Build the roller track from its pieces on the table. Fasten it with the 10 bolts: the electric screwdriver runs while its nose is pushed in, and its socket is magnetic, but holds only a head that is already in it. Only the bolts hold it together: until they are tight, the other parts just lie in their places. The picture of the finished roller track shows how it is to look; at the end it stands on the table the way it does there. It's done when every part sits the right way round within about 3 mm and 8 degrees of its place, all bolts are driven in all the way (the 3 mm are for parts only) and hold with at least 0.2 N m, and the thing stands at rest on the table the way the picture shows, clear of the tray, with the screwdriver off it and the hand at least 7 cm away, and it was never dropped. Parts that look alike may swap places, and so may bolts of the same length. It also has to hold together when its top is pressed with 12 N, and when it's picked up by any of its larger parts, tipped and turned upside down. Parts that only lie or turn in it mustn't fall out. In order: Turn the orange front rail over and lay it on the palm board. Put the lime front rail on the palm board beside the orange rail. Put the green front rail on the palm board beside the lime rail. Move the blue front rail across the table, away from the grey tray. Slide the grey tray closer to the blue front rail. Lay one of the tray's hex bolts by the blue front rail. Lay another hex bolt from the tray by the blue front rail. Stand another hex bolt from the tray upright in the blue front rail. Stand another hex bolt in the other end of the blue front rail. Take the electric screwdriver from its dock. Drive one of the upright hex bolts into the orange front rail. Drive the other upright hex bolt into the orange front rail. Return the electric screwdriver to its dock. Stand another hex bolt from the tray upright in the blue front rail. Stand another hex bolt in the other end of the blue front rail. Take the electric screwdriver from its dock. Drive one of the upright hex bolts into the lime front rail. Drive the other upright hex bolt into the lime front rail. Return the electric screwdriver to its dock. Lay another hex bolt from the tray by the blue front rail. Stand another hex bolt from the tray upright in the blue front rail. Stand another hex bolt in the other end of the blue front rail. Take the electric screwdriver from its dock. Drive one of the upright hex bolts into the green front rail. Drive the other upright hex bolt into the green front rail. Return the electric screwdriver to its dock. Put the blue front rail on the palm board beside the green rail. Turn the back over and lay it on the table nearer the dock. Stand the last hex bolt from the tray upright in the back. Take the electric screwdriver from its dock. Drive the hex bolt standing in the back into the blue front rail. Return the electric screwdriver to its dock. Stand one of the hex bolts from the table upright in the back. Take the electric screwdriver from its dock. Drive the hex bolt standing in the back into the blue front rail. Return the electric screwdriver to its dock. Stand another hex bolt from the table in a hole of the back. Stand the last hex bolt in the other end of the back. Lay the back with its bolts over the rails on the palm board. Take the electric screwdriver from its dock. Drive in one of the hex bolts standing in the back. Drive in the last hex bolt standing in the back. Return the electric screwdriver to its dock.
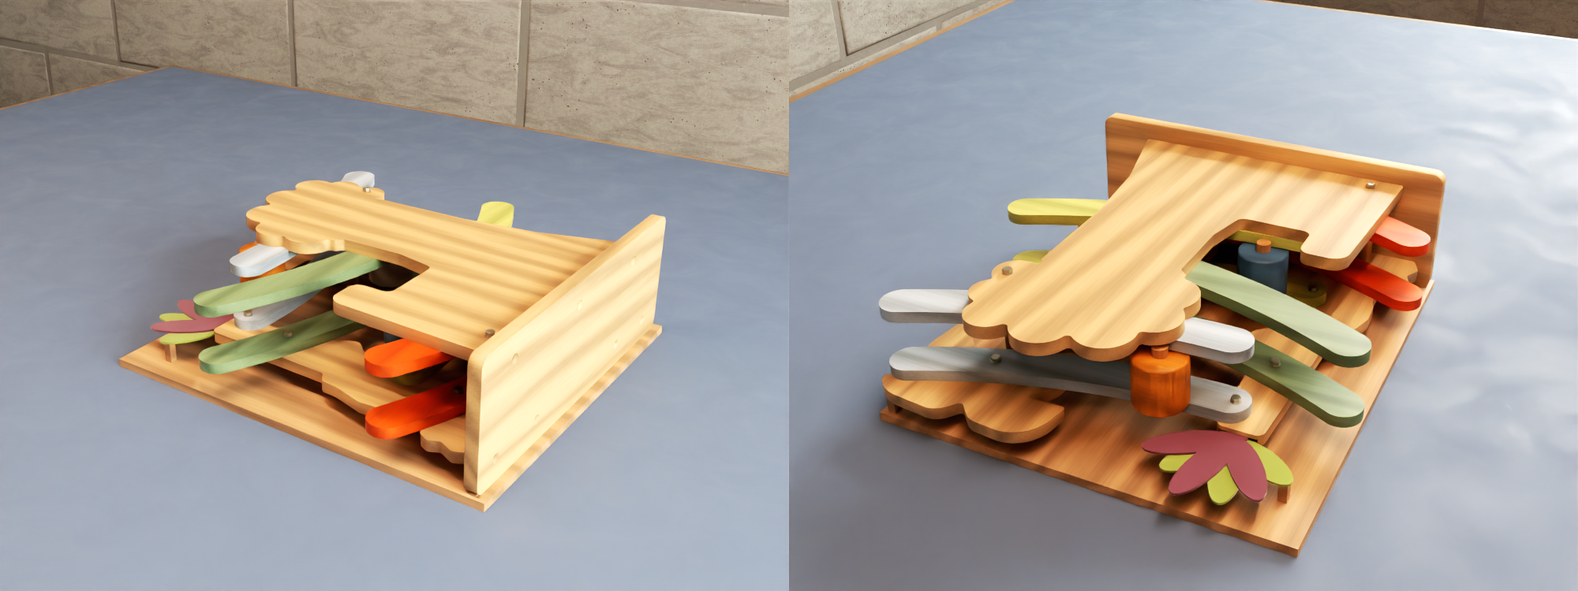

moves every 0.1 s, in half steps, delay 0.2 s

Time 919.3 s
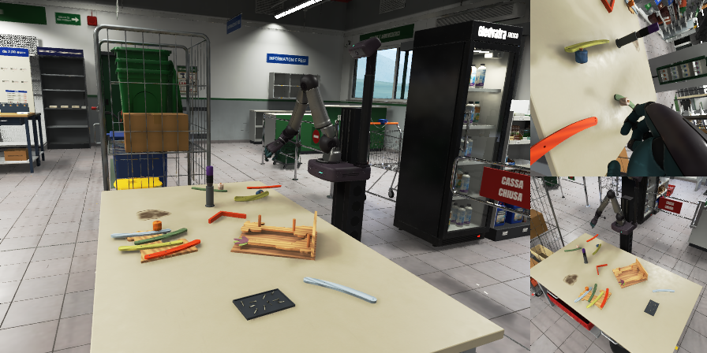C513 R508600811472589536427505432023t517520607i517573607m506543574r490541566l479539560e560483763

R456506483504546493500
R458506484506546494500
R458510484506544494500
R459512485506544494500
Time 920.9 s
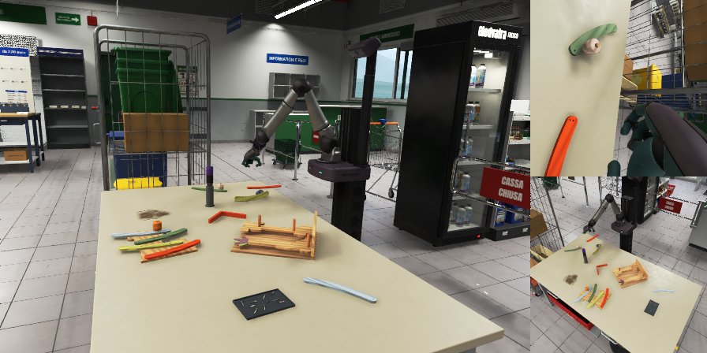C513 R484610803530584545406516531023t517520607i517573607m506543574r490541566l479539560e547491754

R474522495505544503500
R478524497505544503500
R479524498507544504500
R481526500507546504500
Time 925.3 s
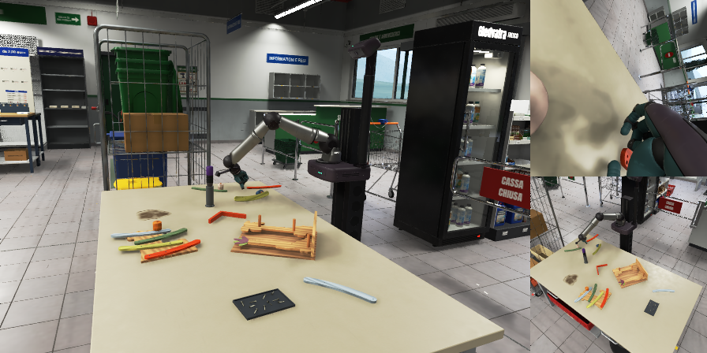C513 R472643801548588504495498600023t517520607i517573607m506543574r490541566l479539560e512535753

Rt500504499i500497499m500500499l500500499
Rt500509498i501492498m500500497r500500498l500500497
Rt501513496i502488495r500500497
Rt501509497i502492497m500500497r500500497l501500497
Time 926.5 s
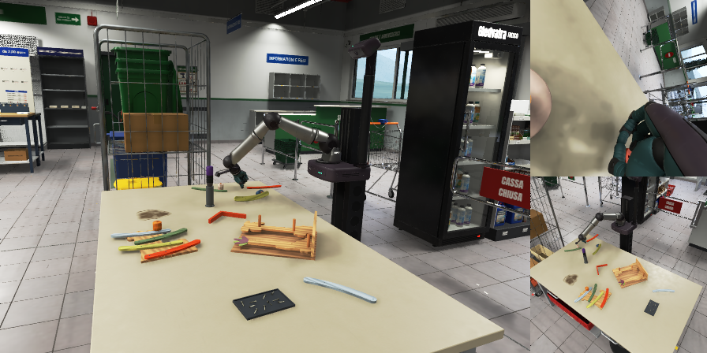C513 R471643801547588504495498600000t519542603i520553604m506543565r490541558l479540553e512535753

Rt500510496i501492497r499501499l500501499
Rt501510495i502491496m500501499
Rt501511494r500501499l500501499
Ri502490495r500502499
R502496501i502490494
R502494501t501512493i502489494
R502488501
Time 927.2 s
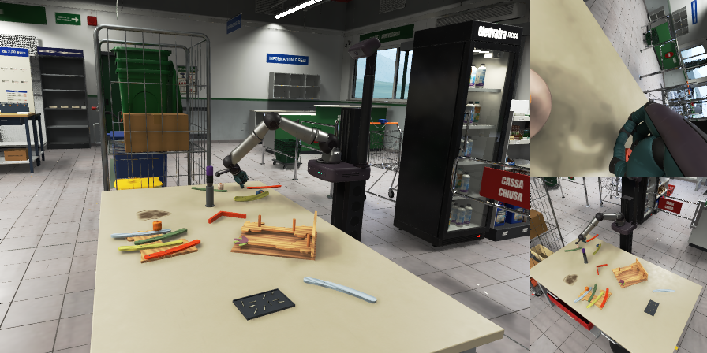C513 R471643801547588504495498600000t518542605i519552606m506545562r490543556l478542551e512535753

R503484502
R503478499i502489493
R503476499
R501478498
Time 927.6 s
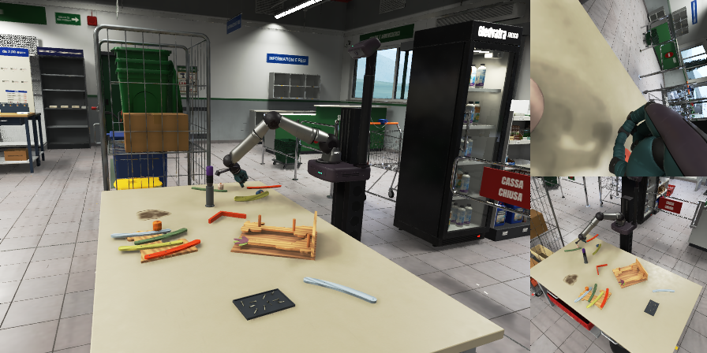C513 R472640801547588504495498600000t518542606i520552607m506545562r490543556l478542551e512533753

R502484501
hold
R502496501
hold
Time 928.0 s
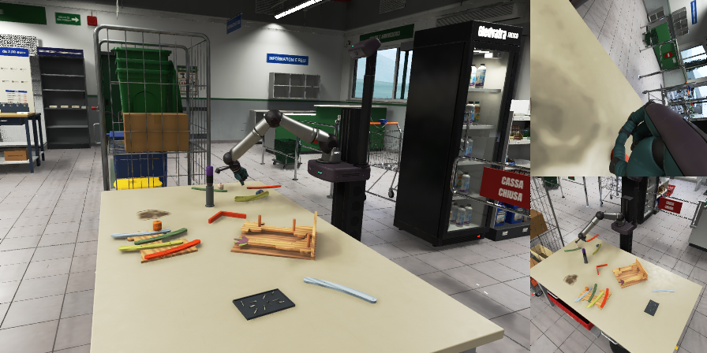C513 R471638801547588504495498600000t518542605i519552607m506545562r490543556l478542551e513531752

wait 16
Rt502510494i502491495m500500501r500499501l500500501
Rt500498499i500503499m500499505r500498503l501499503
Rt499485501i498516501m500499509r500499505l501498507
Rt499480501i498517501m500499509r500498506l500498504
Rt499482502i498517501r500499504
Rm500500504r500500502l500500502
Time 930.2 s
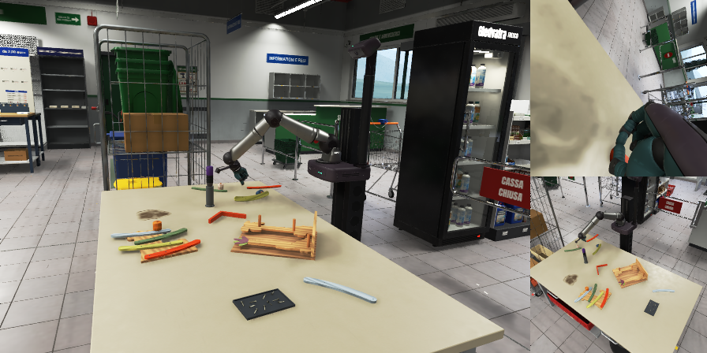C513 R471637801547588504495498600003t517535606i518561607m507544569r490542560l479540555e513531752

Rr500500502
Rt500498499r500500502
R502494501t500499499r500500502l500500502
R503488507r500500502
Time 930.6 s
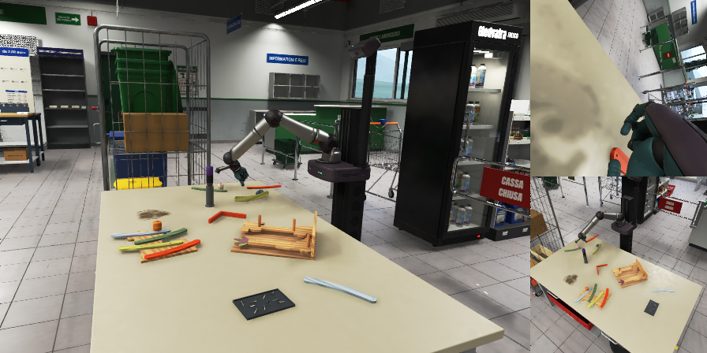C513 R471637801547588504495498600022t517521607i517573607m507544574r490541564l478540558e513531752

R505474515
R507458526r500499501
R507436540
R510418554
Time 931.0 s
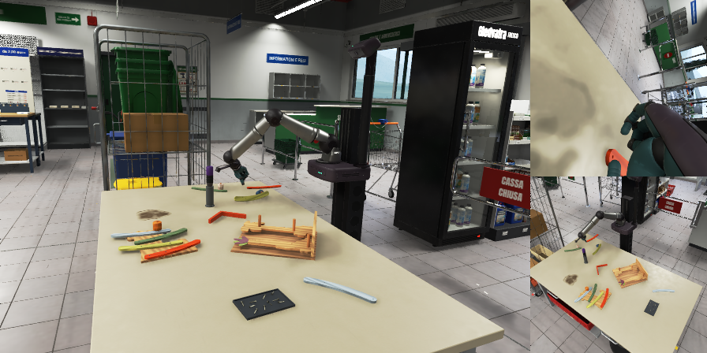C513 R472634803547588504495498600023t517521606i517573607m507544574r490541566l478539559e514528753

R511406563
R515408560
R518418550
R515434539
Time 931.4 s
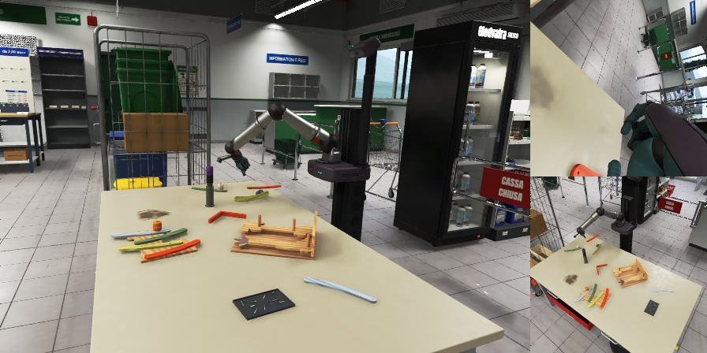C513 R474619813547588504495498600023t517521606i517573607m507544574r490540566l478540559e519519757

R510452525
R506472516
hold
hold
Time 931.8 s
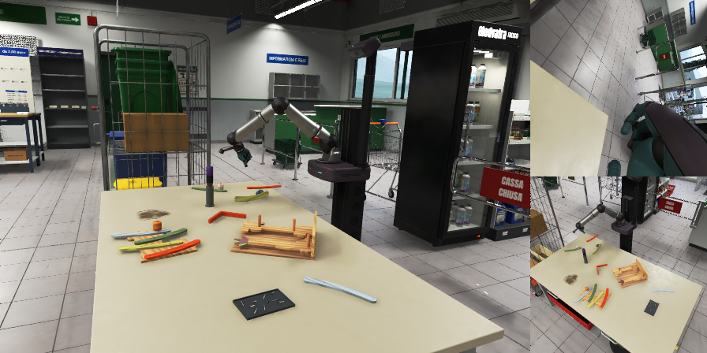C513 R475610818547588504495498600023t517521606i517573607m507544574r490540566l478540559e522514759

R502498501
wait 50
R502502497
R501508491501500498500
R499524480502500494500
R496542469504500491500
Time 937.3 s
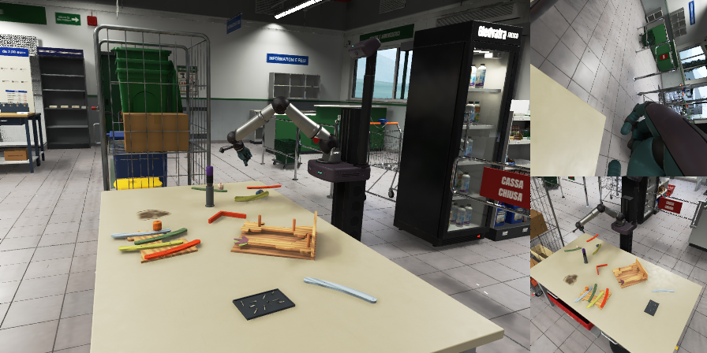C513 R475610818547588504495498600023t517521606i517573607m507544574r490540566l478540559e522514759

R494564458503500488500
R492580447503500485500e461570484
R491590444500500481500
R490590446499500480500
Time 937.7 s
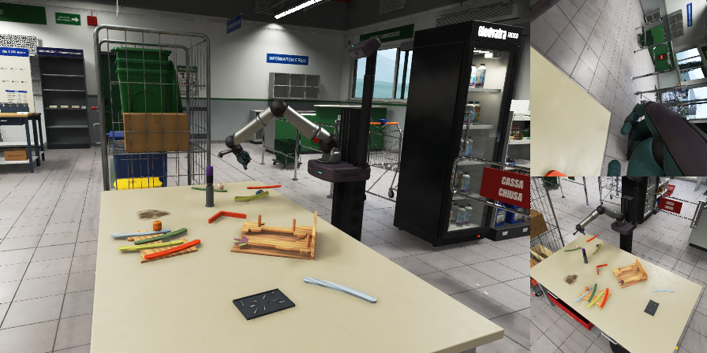C513 R475618813553585505495497600023t517521606i517573607m507544574r490540566l478540559e517522756

R491578456498500482500
R493562464498500484500
R495542478
R499526487499502494500
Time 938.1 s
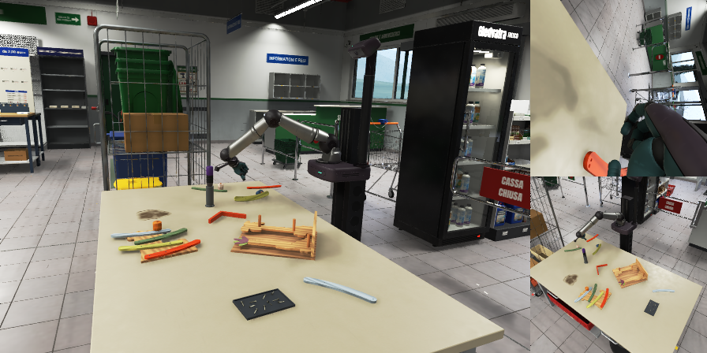C513 R473632804562578505494498600023t517521606i517573607m507544574r490540566l478540559e511536755

R499512494
hold
hold
hold
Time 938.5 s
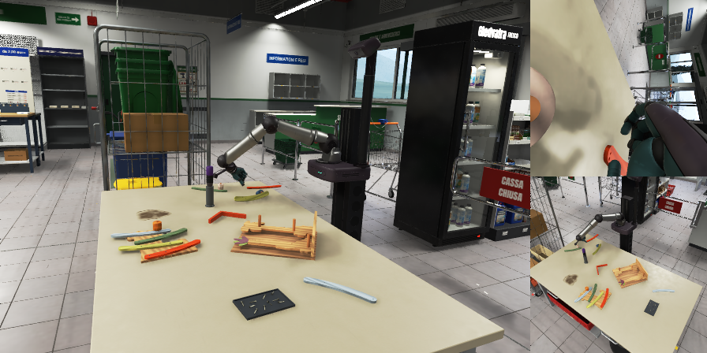C513 R472637801565576504495498600023t517521606i517573607m507544574r490540566l478540559e510540755

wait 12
R503502502
R503508502
R505516503
R503524502
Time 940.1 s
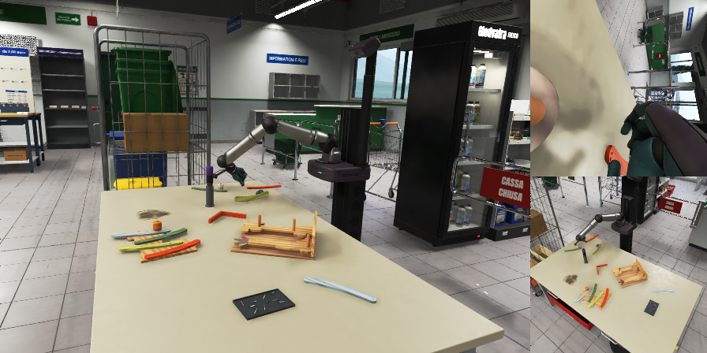C513 R472637801565576504495499600023t517521606i517573607m507544574r490540566l478540559e509541755

R503524499
R501522498
hold
R502506501
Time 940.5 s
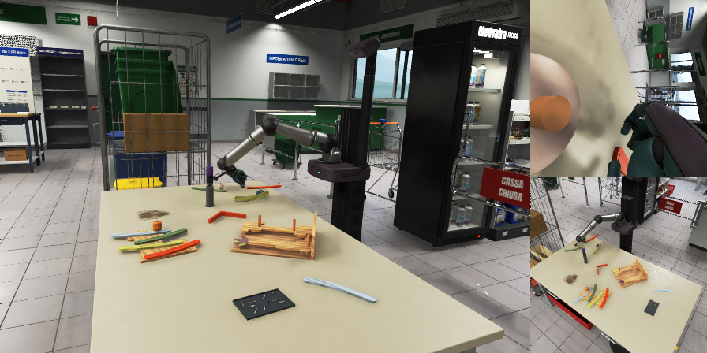C513 R473641801565576504495499600023t517521606i517573607m507544574r490540566l478540559e509544755

hold
Rt500501500i500499500
Rt500505499i500495499m500500498r500500499l501500499
Rt500510498i501491497m500500497r500500497l501500497
Rt501515496i502487495m500500497
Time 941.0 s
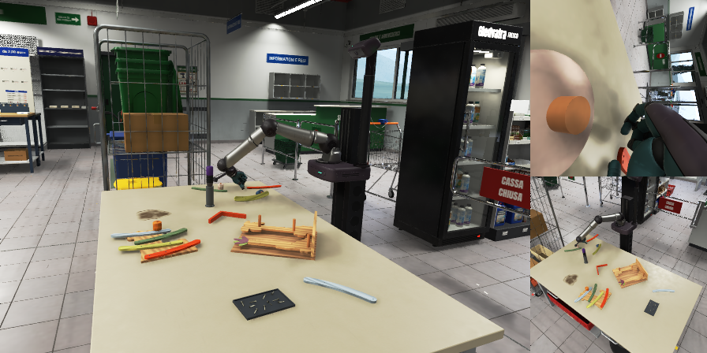C513 R473642801565576504495499600022t517521606i517573607m507544574r490540566l478540559e508544755

Rt501511497i502490497m500500497r500500497
Rt500494502i499505503m500500502r500500502l500500502
Rt500491503i499505504m500500503
Rt500494502i499505503m500500502r500500502
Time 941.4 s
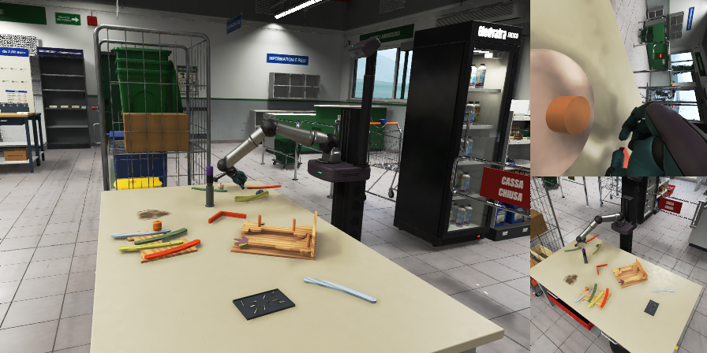C513 R473642801565576504495499600002t518535603i519560603m507544571r490540563l479540557e508544755

Rt500501501i500496501m500500501r500500501l500500501
Rt500504501
Rt500504501i500496501
Rt500504500i500495500
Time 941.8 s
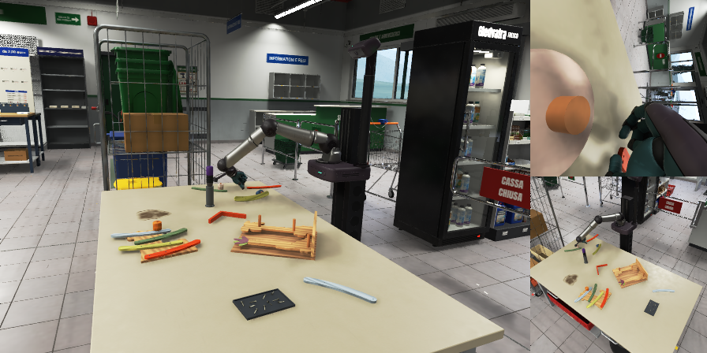C513 R473642801565576504495499600011t517528606i518564608m507544573r490540566l479539559e508544755

Ri501495500
Rt500502500i501495500
Rt500502500i501495500
Rt500503500i500495500
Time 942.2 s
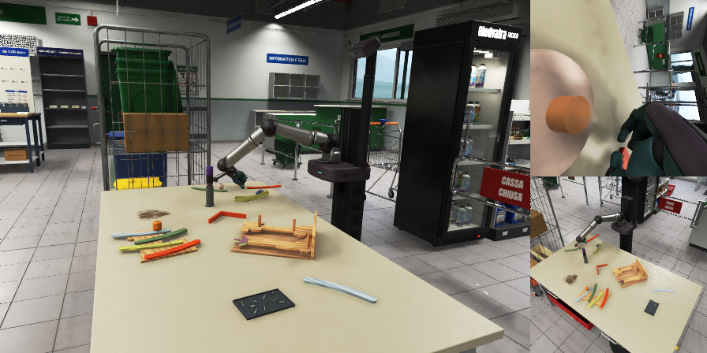C513 R473642801565576504495499600004t517532606i518559608m507544574r490540566l479539559e508544755

Rt500503500i500495500
Rt500504500i500496500
hold
Rt500503500
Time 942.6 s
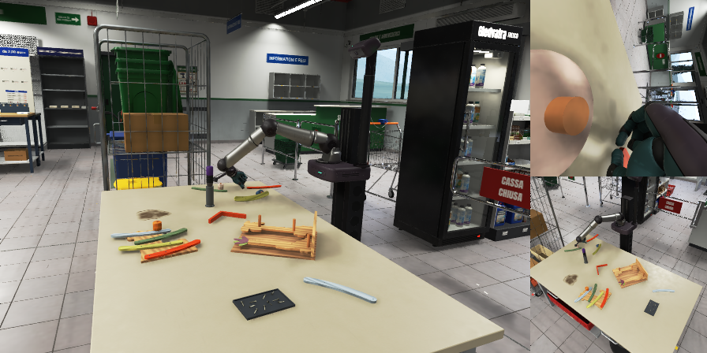C513 R473642802565576504495499600000t517535607i519554608m507544574r490540566l479539559e508544755

Rt500504500
Rt500504500
Rt500502499
R501496498t501503498i501496498
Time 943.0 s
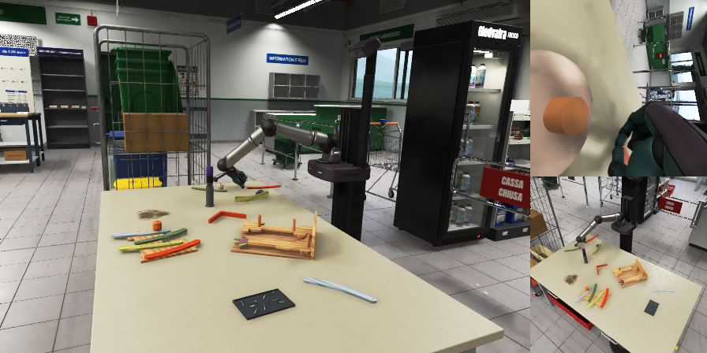C513 R473642802565576504495499600000t517539607i519552608m507544574r490540566l479539559e508544755

R501494498t501507495i502491495m500500497r500501498l500500498
R501488498t502512492i503487491r500500497
R502482501t502513492i503487491m500500497r500500497l501500497
R502474501t502514491m500500497r500500497
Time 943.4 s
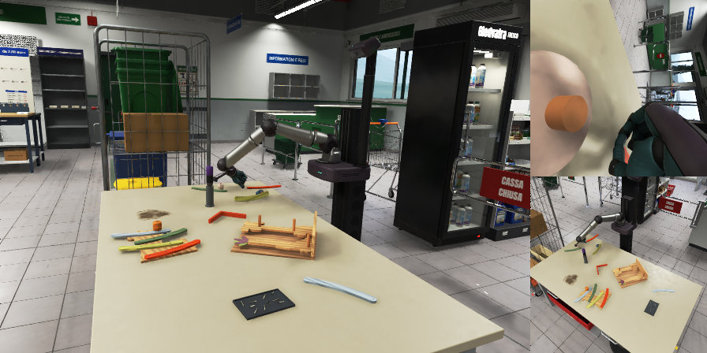C513 R472642801565576504495499600000t518540606i519550607m507544571r490540564l479540558e509544755

R502474501m500500497r500500497l501501498
R500478500m500500497r500500497l500500498
R502484501m500500497r500500497l500500498
Rm500500497r500500497l500500498
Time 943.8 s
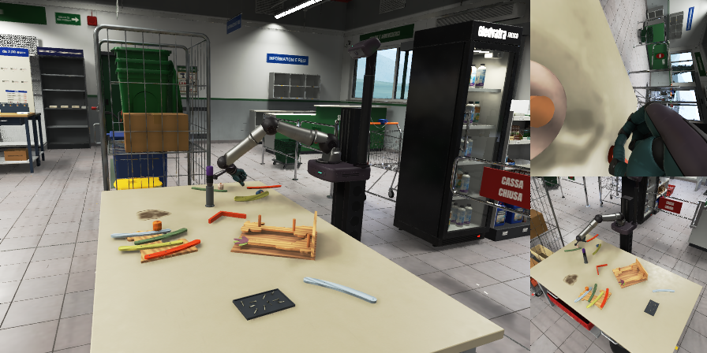C513 R472638801565576504495499600000t518540606i519550607m507544568r490540561l479540555e509541755

Rm500500497l500501498
Rm500500497r500501498l500501498
Rm500501498
Rl500501499
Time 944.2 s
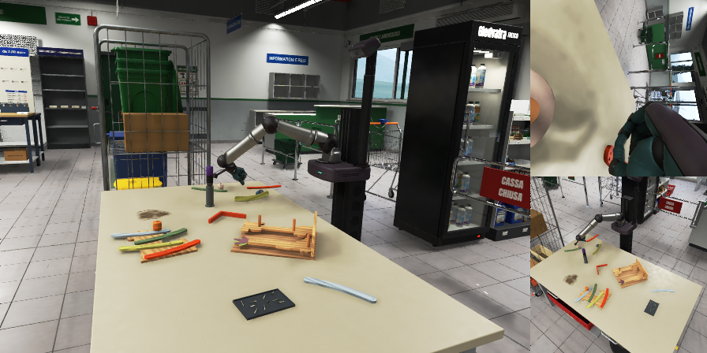C513 R472637801565576504495499600000t518540606i519550607m507544563r490541557l479541552e510540754

Rr499501499l500501499
Rm500501499
Rr500501499
Rr500502499
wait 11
Rt502512493i502490493m500499501r500500501
Rt500501498i500502498m500499504r500498503l500500502
Rt499488501i498516500m499498509r500499505l501498506
Rt499482501i497520500m499501508r500498505l501498505
Rt499482501i498517501m500498505r500499504l500499503
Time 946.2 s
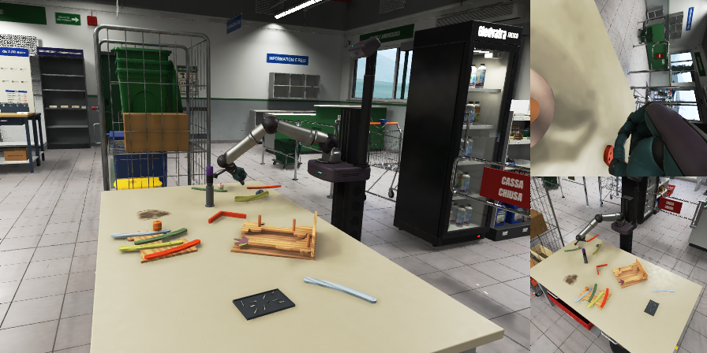C513 R472637801565576504495499600000t517539605i519554606m507544567r490542559l478541553e510540754

Ri499510500m500499504r500500502l500500502
Rt500495499m500499503r500500502l500500502
Rt500498500r500500502
R502496501r500500502l500500502
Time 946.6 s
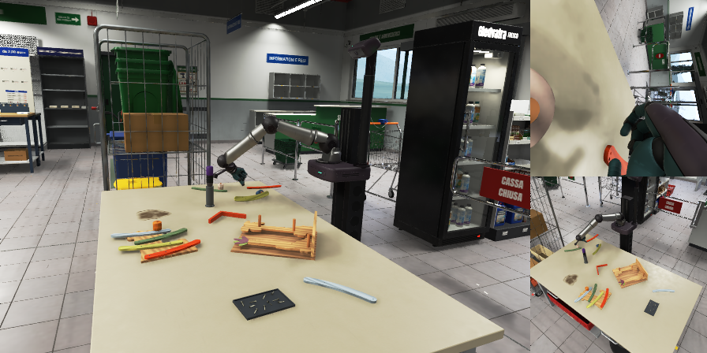C513 R472637801565576504495499600021t516521606i517573607m506543573r490541563l479540557e510540754

R503490502r500500502
R504476508502498501500l500499501
R509456515r500499501
R512434529502498501500
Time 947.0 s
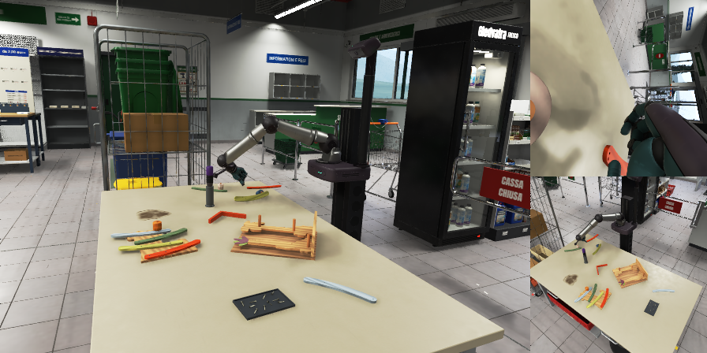C513 R473635802565576504495498600023t517521606i517573607m506543574r490541565l478540559e510539754

R515416543502498501500
R513408554e523436523
R511408555
R511418553
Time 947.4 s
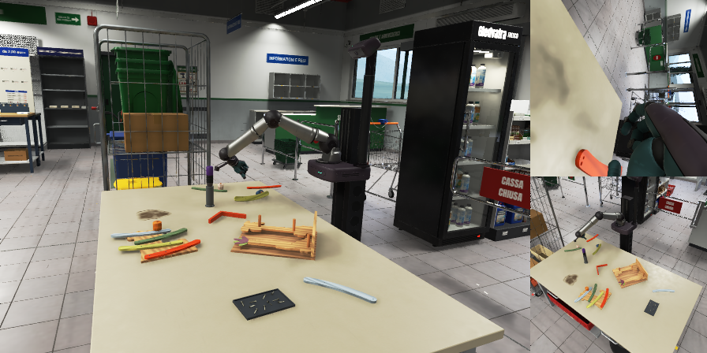C513 R475623808564577506494497600023t516520606i517573607m506543574r490540566l478539559e514529756

R510436547498502499500
R509456537
R506476528498502499500
R503488517
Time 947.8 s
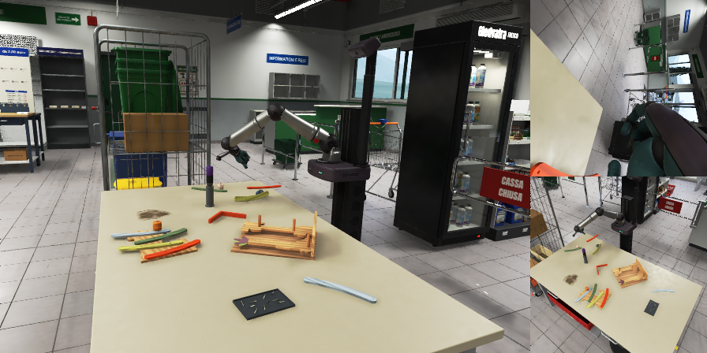C513 R476611816564576505494498600023t516520606i517573607m506543574r490540566l478539559e517522760

R503496507
hold
hold
hold
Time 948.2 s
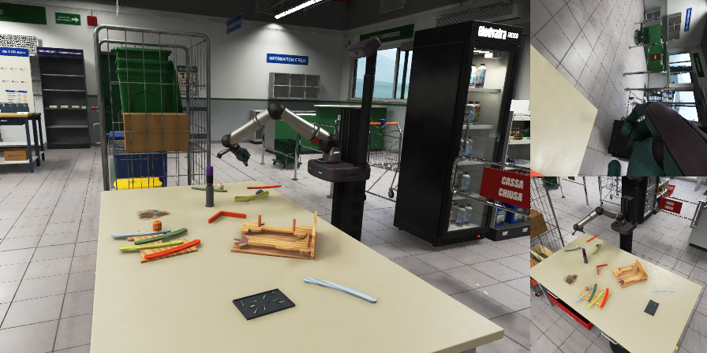C513 R476609818565576504495499600023t516520606i517573607m506543574r490540566l478539559e517521761

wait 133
R506502499
R512508496
R522522485498498499500
R530538477498494496500
R540556464500490493500
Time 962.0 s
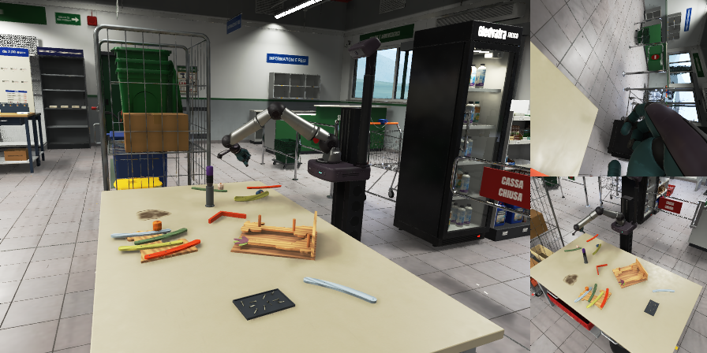C513 R478611817565576504495499600023t516520606i517573607m506543574r490540566l478539559e517521760

R549570455500488488500
R550582449503486485500
R547588450504484483500
R537582458504484483500
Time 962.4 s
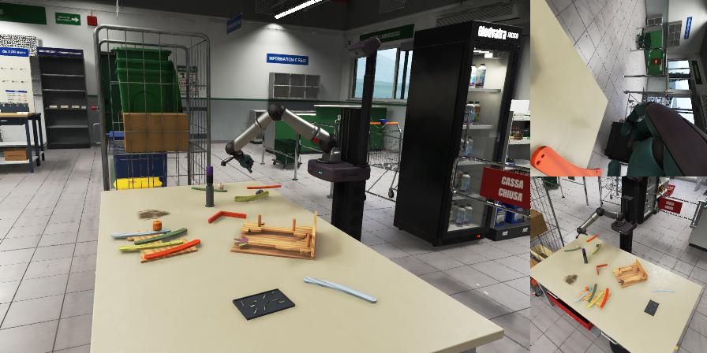C513 R484620812568573508489499599023t516520606i517573607m506543574r490540566l478539559e517522756

R528568468503486485500e482546476
R518546480502490489500
R510528488502494494500
R506514494
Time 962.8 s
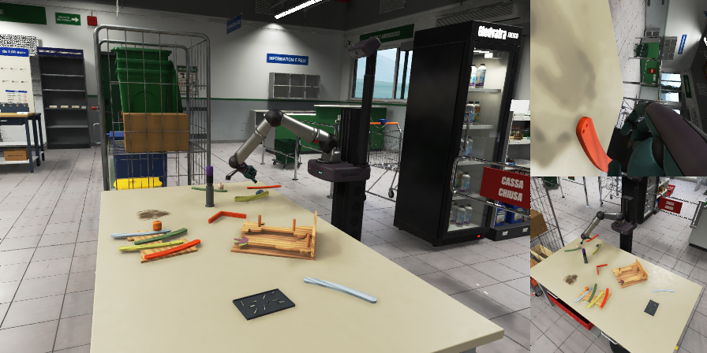C513 R491634805574565516479499598023t516520606i517573607m506543574r490540566l478539559e514531749

hold
hold
hold
hold
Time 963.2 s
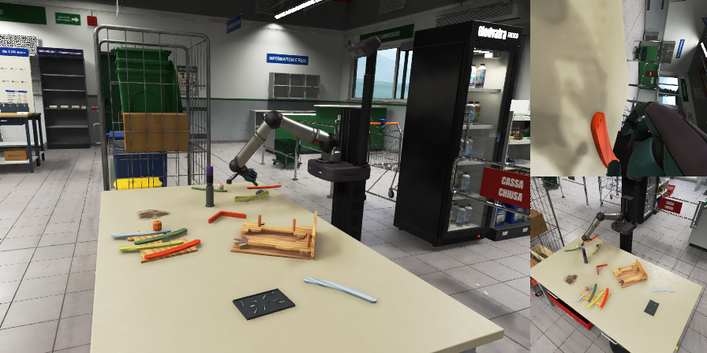C513 R491636804575564517478499598023t516520606i517573607m506543574r490540566l478539559e513533749

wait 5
R502502501
R502508501
R500518500
R498526499
R499528497
R499522497
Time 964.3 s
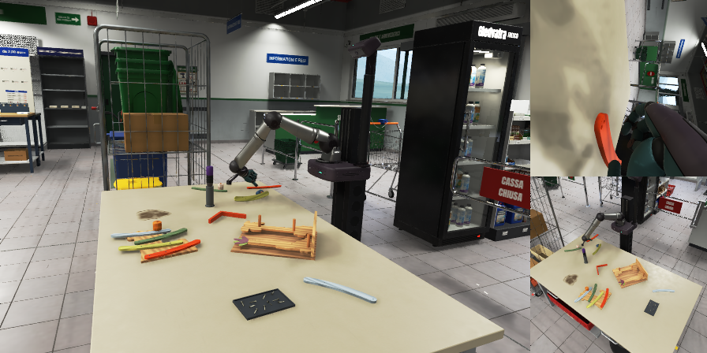C513 R491639804575564518478499598023t516520606i517573607m506543574r490540566l478539559e512535749

R501514498
hold
hold
Rt500501500i500499500
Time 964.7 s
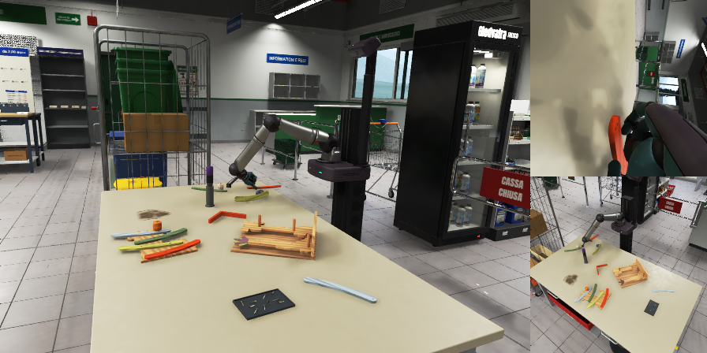C513 R491642803575564518478499598023t516520606i517573607m506543574r490540566l478539559e511537749

Rt500502500
Rt500506499i500495499m500500498r500501498l501500499
Rt501510497i501491497m500500497r500500497l501500497
Rt501511497i502490497m500500497r500500497
Rt501508498i501493498m500500497r500500497l501500497
Rt499494502i499503503m500500503r500500503l500500503
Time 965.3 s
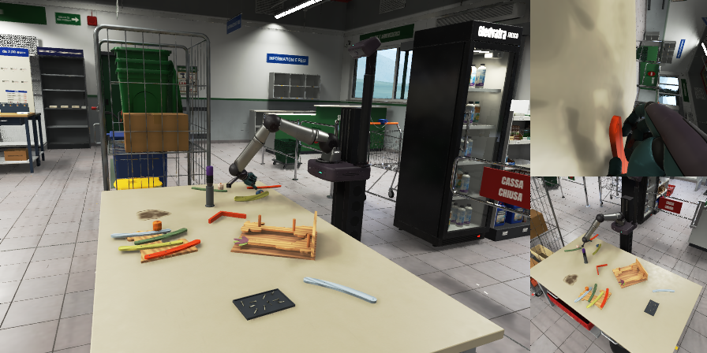C513 R491642803575564517478499598012t517528605i518567605m506543572r490540564l479539557e511537749

Rt500498501i500498501m500500503r500500503l500500502
Rt500502499i501494499m500500499r500501500l500501500
Rt501510497i502489496r500500497l500500497
Rr500500497l501500497
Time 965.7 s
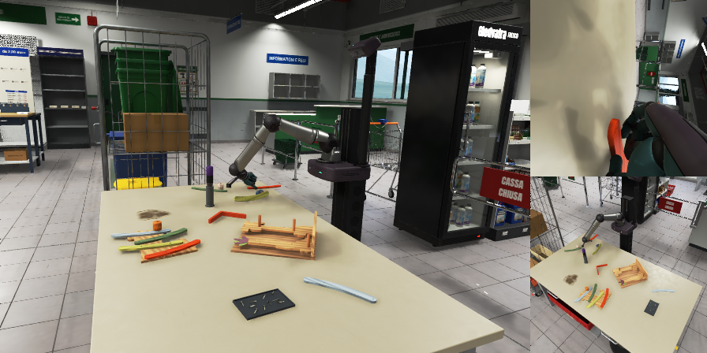C513 R491642803575564518478499598014t517526606i517567607m506543573r490540565l479539559e512537749

Rm500500497r500500497l500500498
Rt501511496i501489496m500500497r500500497l501501498
Ri502489496m500500497l500500498
Rm500500497r500501497l500501498
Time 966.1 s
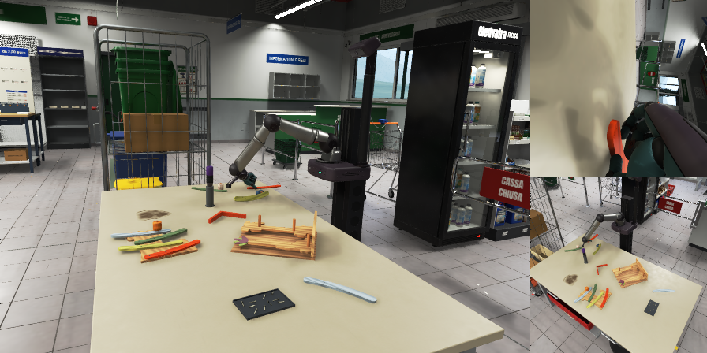C513 R491642803575564518478499598011t517528606i518565607m506543569r490540561l479539555e512537749

Rm500500497l500500498
R501498503i502489495m500500497l500501498
R501492503m500501498r499501498
R501486503l500501499
